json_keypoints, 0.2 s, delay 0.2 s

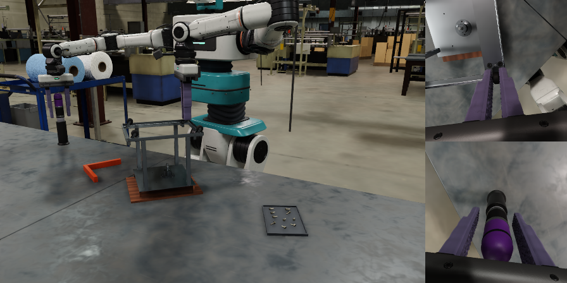R 485 -478 133, 0 0 -100, 96 -28 0, 55. L 364 173 205, 0 0 -100, -50 -87 0, 12. Base. Camera 1150 1012 459, -70 -65 -29, -68 73 0
{"right": {"points": [484.6, -478.2, 252.7, 448.5, -467.5, 132.7, 520.8, -488.7, 132.7]}, "left": {"points": [364.7, 172.7, 324.6, 356.6, 159.4, 204.5, 372.4, 187.0, 204.6]}, "base": [0.0, 0.0, 0.000]}

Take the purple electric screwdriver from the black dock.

{"right": {"points": [484.9, -478.4, 251.4, 468.3, -473.4, 131.4, 502.2, -483.4, 131.5]}, "left": {"points": [364.6, 172.9, 323.7, 359.1, 164.7, 203.7, 369.1, 182.0, 203.7]}}
